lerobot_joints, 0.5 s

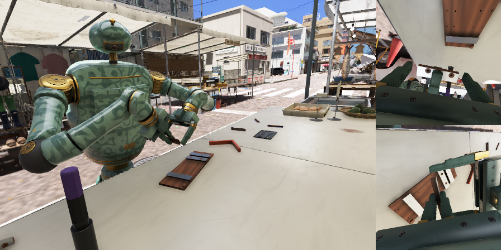R joints 65 29 -52 116 106 -95 101, 452 -2 141, 0 64 -77, 0 77 64, 10. L joints 70 39 -62 117 108 -70 -5, 454 11 142, -1 -76 -65, 100 -1 0, 110. Torso joints 224. Base. Camera 968 -470 374, -65 72 -25, 75 66 -5
{"right_j1.pos": 65.2, "right_j2.pos": 28.9, "right_j3.pos": -52.5, "right_j4.pos": 116.2, "right_j5.pos": 106.4, "right_j6.pos": -94.7, "right_j7.pos": 100.5, "right_grip.pos": 9, "left_j1.pos": 69.9, "left_j2.pos": 39.1, "left_j3.pos": -62.0, "left_j4.pos": 116.5, "left_j5.pos": 107.9, "left_j6.pos": -70.4, "left_j7.pos": -5.3, "left_grip.pos": 100, "t1.pos": 224.4, "forward.pos": 0.0, "left.pos": 0.0, "turn_left.pos": 0.0}

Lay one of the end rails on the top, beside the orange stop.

{"right_j1.pos": 65.2, "right_j2.pos": 29.0, "right_j3.pos": -52.5, "right_j4.pos": 116.2, "right_j5.pos": 106.4, "right_j6.pos": -94.7, "right_j7.pos": 100.5, "right_grip.pos": 0, "left_j1.pos": 69.9, "left_j2.pos": 38.9, "left_j3.pos": -62.1, "left_j4.pos": 116.4, "left_j5.pos": 107.7, "left_j6.pos": -70.3, "left_j7.pos": -5.2, "left_grip.pos": 63, "t1.pos": 224.4, "forward.pos": 0.0, "left.pos": 0.0, "turn_left.pos": 0.0}
